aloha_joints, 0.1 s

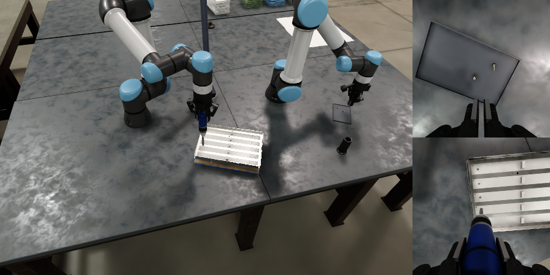R joints 25 -9 113 105 90 -125, 381 -123 246, 0 0 -100, 50 86 0, 38. L joints -76 0 136 136 90 6, 283 750 68, 0 0 -100, -99 14 0, 6. Camera 1227 -321 1076, -65 16 -74, 24 97 0
[-1.323, -0.004, 2.370, 2.366, 1.573, 0.106, 0.07, 0.436, -0.158, 1.981, 1.837, 1.575, -2.177, 0.44]

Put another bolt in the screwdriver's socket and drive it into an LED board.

[-1.320, -0.006, 2.375, 2.369, 1.573, 0.001, 0.09, 0.425, -0.151, 1.983, 1.846, 1.576, -2.187, 0.00]
